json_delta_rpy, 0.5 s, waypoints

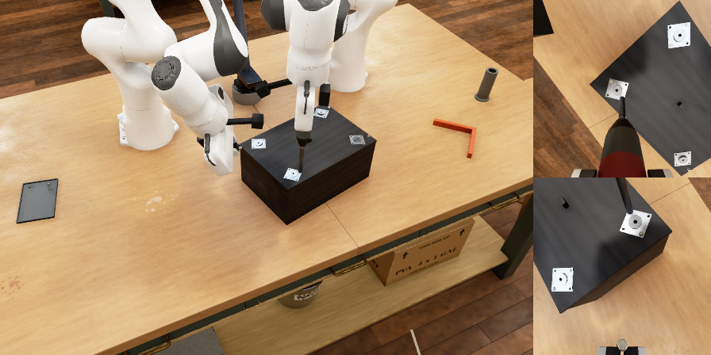R 473 -233 235, -2 47 -88, 90 -38 -22, 2. L 528 -82 318, -1 -2 -100, -86 50 0, 35. Camera 1279 -528 998, -64 30 -71, 43 91 0

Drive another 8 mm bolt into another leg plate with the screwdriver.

{"right": {"grip": 0.04}, "left": {"position": {"x": 4.1, "y": -4.9, "z": 30.3}, "rotation": {"roll": -1.7, "pitch": 2.2, "yaw": 4.3}, "grip": 0.00}}
